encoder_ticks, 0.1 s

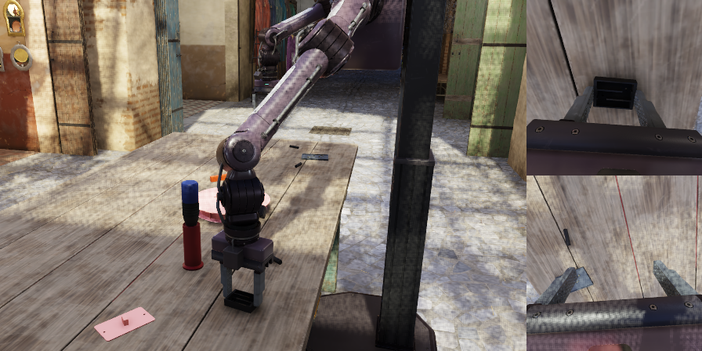R joints 104 61 -127 102 -64 1 -131, 444 -338 974, 0 0 -100, 98 -17 0, 110. L joints 12 71 -57 37 -46 20 136, 219 707 784, 0 0 -100, -98 20 0, 58. Torso joints 856. Base. Camera -28 1459 1273, 25 -92 -30, -96 -27 1
3226,2746,605,3209,1316,2061,556,110,2186,2851,1395,2467,1530,2273,3591,58,856,0,0,2048

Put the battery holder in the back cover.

3226,2747,605,3209,1316,2061,555,110,2162,2876,1410,2512,1535,2267,3601,52,856,0,0,2048
